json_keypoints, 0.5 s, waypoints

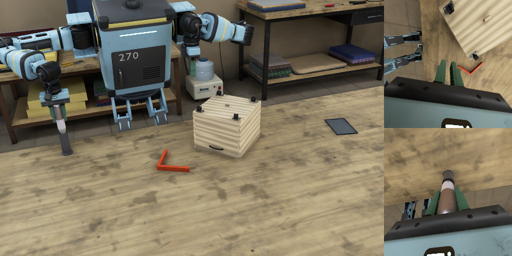R 343 -407 929, 0 0 -100, 0 -100 0, 32. L 424 161 1065, 0 -1 -100, 99 -13 0, 12. Base. Camera 1882 -319 1622, -84 27 -47, 33 94 -5
{"right": {"points": [343.2, -407.2, 1049.0, 343.1, -381.3, 929.0, 342.8, -433.6, 929.1]}, "left": {"points": [423.7, 162.5, 1185.0, 439.2, 159.4, 1065.0, 407.8, 163.6, 1065.0]}, "base": [0.0, 0.0, 0.000]}

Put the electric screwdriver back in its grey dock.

{"right": {"points": [341.0, -407.0, 1046.1, 340.8, -397.4, 926.1, 340.7, -417.4, 926.2]}, "left": {"points": [423.6, 164.4, 1184.8, 439.4, 159.5, 1064.9, 407.9, 163.7, 1064.8]}, "base": [0.1, 0.1, 0.000]}
